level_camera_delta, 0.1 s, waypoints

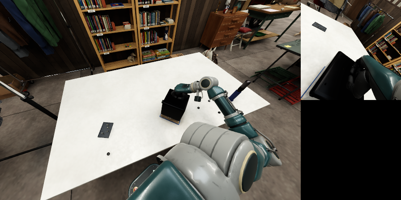R 176 529 425, -9 99 8, -87 -11 47, 0, tips 17 35 106, 19 54 107, 7 44 68, -10 41 60, -21 40 55. Base. Head -40 52. Camera 714, 0 79 61, 100 0 0

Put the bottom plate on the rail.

R504502502500500498500t500502499i500497499m500500500r500500500l501500500 B500500500 E501500
